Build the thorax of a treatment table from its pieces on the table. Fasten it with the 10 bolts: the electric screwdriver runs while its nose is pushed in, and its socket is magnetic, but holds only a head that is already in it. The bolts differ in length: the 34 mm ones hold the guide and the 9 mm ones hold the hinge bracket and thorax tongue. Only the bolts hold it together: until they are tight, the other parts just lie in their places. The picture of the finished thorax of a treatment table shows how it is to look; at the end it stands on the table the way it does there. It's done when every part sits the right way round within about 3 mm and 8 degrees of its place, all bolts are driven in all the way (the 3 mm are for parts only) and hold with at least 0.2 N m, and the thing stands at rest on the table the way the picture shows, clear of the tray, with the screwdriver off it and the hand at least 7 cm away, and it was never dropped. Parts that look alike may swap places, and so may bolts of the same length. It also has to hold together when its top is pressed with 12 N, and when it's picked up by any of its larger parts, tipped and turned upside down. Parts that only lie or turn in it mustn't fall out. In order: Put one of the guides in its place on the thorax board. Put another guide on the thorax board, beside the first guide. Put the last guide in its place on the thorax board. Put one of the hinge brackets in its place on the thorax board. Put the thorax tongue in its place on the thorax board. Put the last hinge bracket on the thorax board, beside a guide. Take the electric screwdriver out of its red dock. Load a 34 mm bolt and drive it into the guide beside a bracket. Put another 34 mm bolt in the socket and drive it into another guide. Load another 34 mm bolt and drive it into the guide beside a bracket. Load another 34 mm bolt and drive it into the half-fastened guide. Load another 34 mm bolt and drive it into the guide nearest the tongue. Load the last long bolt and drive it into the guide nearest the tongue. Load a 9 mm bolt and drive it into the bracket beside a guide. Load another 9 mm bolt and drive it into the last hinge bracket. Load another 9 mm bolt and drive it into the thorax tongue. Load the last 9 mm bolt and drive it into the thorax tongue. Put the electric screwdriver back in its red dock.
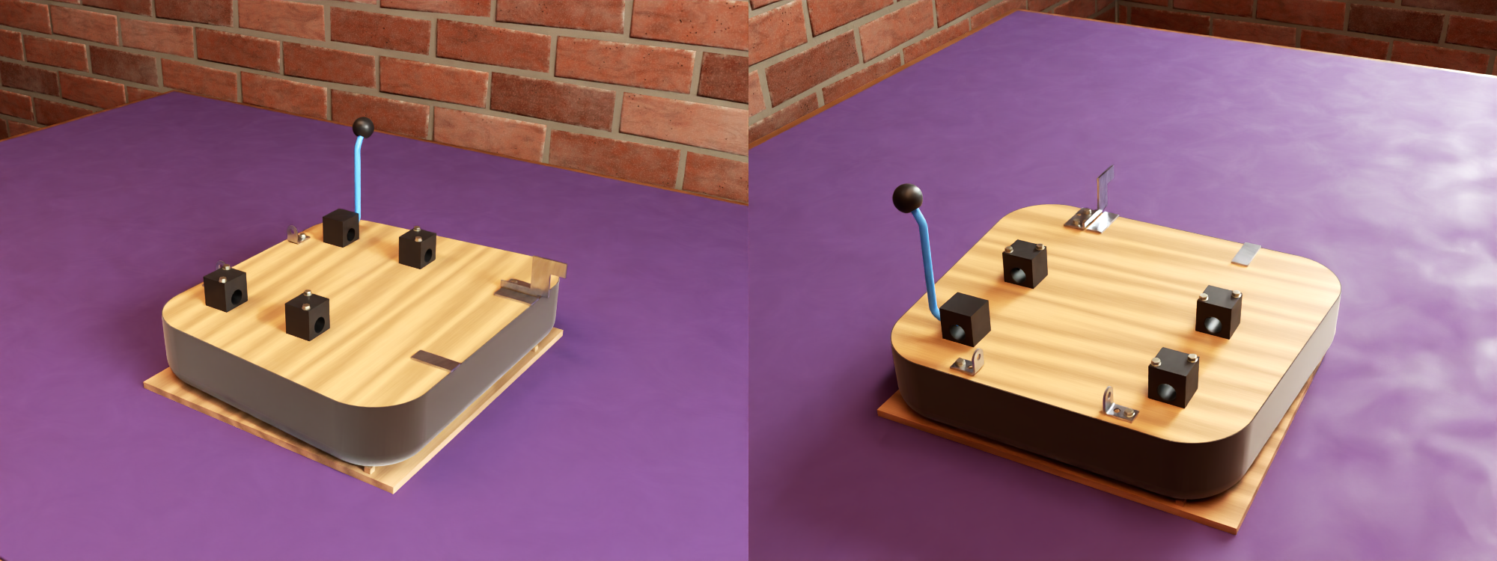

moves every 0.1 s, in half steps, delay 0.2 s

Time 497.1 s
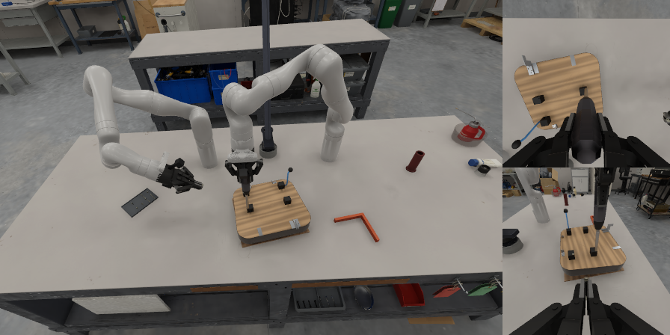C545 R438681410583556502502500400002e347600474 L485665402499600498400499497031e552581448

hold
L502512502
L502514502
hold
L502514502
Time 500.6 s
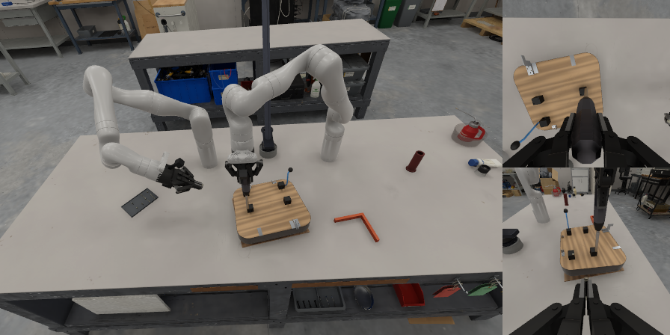C545 R438681410583556502502500400002e347600474 L485666402499600498400499497031e552581448

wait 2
L502504502
L502490502
L497466506502500504500
L489438511503500512500
L468412519501500528500
L453412528500500542500
L445414533499500552500
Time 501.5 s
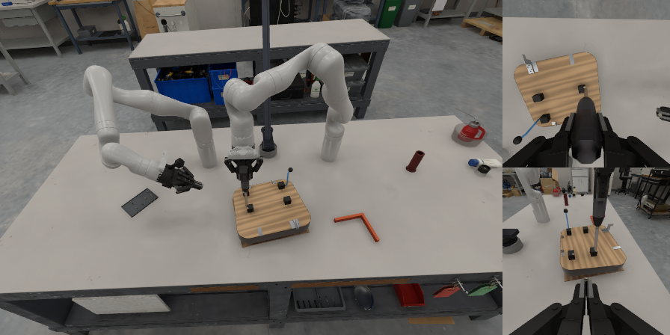C545 R438681410583556502502500400002e347600474 L484660403495600499400495497031e554580449

L449414533499500552500
L453434528498500544500
L456464522499500534500
L465494513500500520500
L480510504
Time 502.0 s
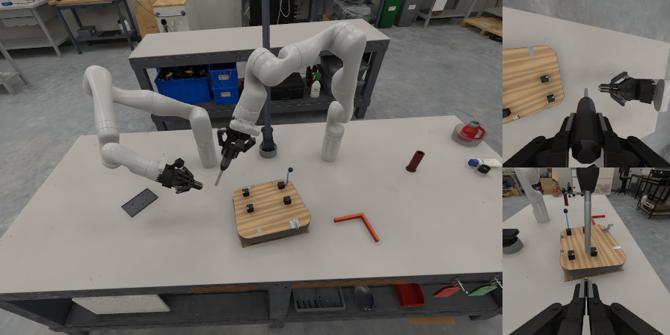C545 R438681410583556502502500400002e347600474 L472639411456590497410456498031e571568458

L490510501
hold
L498498500500500502500
hold
hold
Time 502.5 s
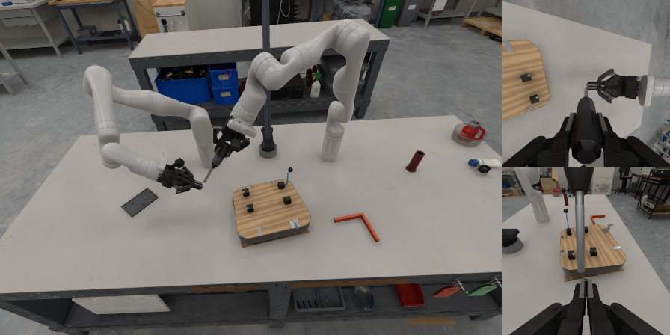C545 R438681410583556502502500400002e347600474 L466640412449586498414449498031e573568458

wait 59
R502498502
R505496507
R505494509
R503494508
R501494506
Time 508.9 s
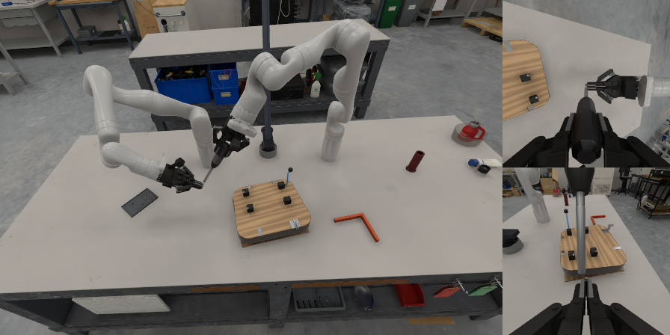C545 R439681410583556502502500400002e347600474 L466640413448586498414448498031e573568458

hold
hold
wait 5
R500498498
R502494498
R506490501
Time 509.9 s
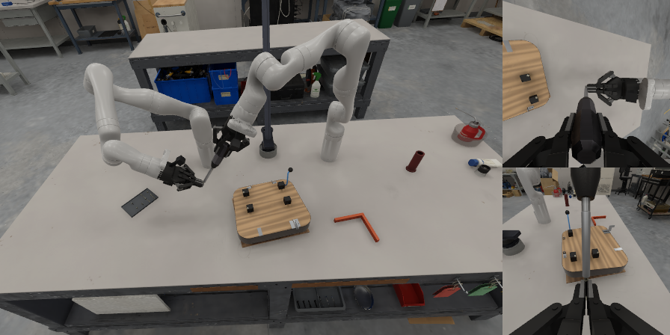C545 R439680412583556502502500400002e348599475 L466640413448586498414448498031e573568458

R508488501
R510486501
R510484501
hold
R504498502
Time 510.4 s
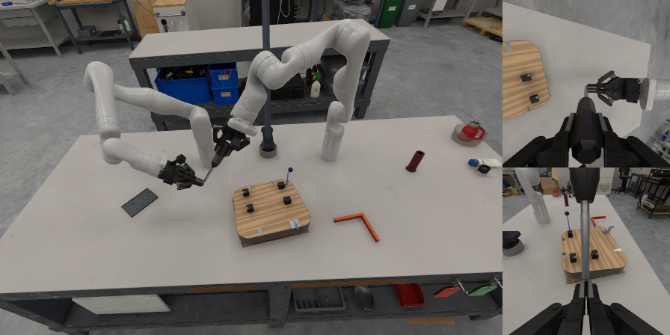C545 R440678411582557502502500400002e349597476 L467639412448586498414448498031e573567458

R502504502
R500508502
R500504500
hold
L498500500
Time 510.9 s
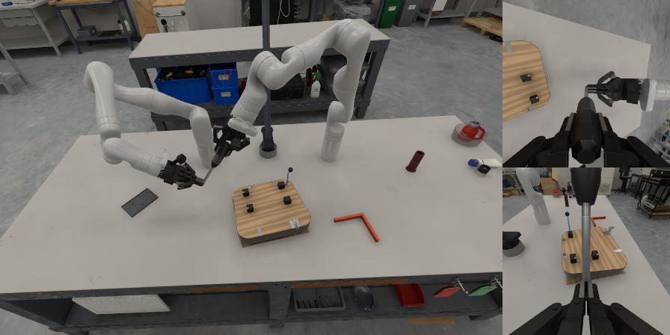C545 R440678412583556502502500400002e349597476 L467639412448586497414448498031e573568458

hold
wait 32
R502500500500500500514
R502500500500500500506
hold
hold
